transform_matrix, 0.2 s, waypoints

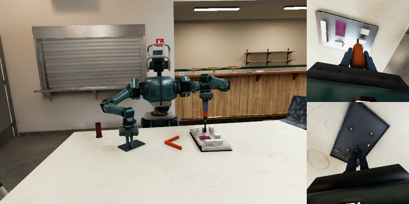R 537 -242 15, 0 0 -100, 11 99 0, 11. L 428 261 192, 0 0 -100, -100 5 0, 34. Base. Camera 1565 -147 467, -98 6 -18, 6 100 -4
right matrix: -0.994 0.113 0.003 0.537 0.113 0.994 0.000 -0.242 -0.003 0.000 -1.000 0.015; gripper: 0.011
left matrix: -0.053 -0.999 0.004 0.428 -0.999 0.053 -0.002 0.261 0.002 -0.004 -1.000 0.192; gripper: 0.034
base: 0.000 0.000 0.000

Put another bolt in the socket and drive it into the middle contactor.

right matrix: -0.994 0.112 0.001 0.537 0.112 0.994 0.000 -0.242 -0.001 0.000 -1.000 0.014; gripper: 0.007
left matrix: -0.053 -0.999 0.002 0.428 -0.999 0.053 -0.004 0.261 0.004 -0.002 -1.000 0.187; gripper: 0.000
